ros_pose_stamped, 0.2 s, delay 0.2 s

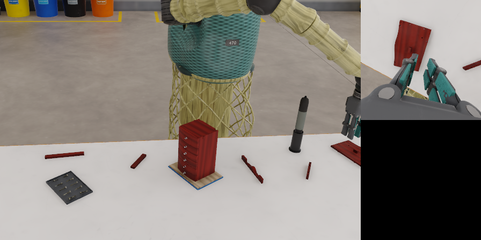R 616 365 109, -1 -1 -100, 25 -97 1, 26. Base. Camera 1737 -562 854, -85 19 -49, 20 98 3
pose: {position: {x: 0.6164, y: 0.3654, z: 0.1088}, orientation: {x: 0.992, y: 0.125, z: -0.005, w: 0.003}}
gripper: {position: 0.0259}
base: {forward: 0.0000, left: 0.0000, turn_left: 0.000}

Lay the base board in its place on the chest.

pose: {position: {x: 0.6154, y: 0.4072, z: 0.0556}, orientation: {x: 0.991, y: 0.132, z: 0.001, w: 0.001}}
base: {forward: -0.0001, left: 0.0000, turn_left: 0.000}
